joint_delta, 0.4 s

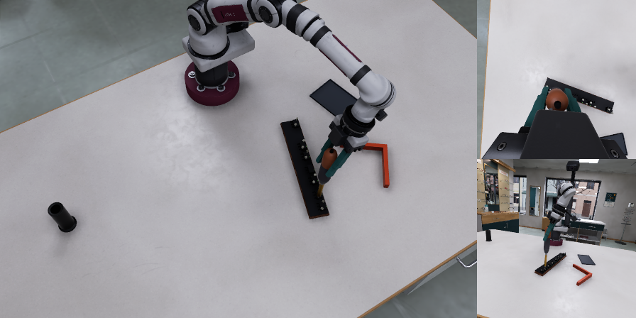R joints -14 48 57 -49 98 81, 501 44 199, -2 -34 -94, -100 6 0, 32. Camera 888 -409 1184, -44 25 -86, 50 86 -1

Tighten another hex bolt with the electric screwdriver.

R500501504503493504468
